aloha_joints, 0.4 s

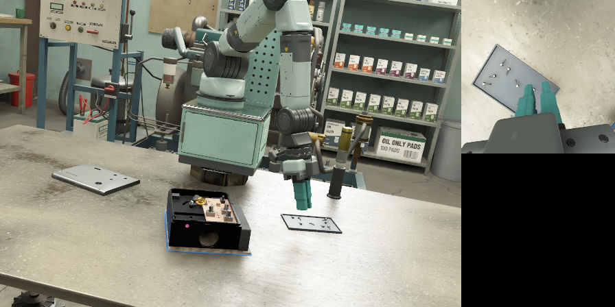R joints -36 49 9 125 -6 -10 -18, 301 290 67, 13 28 -95, 90 -44 0, 12. Camera 1536 284 501, -95 -16 -26, -20 97 14
[-0.630, 0.847, 0.149, 2.177, -0.096, -0.166, -0.310, 0.13]

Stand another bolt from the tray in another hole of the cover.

[-0.706, 0.921, 0.159, 2.186, -0.105, -0.310, -0.334, 0.13]
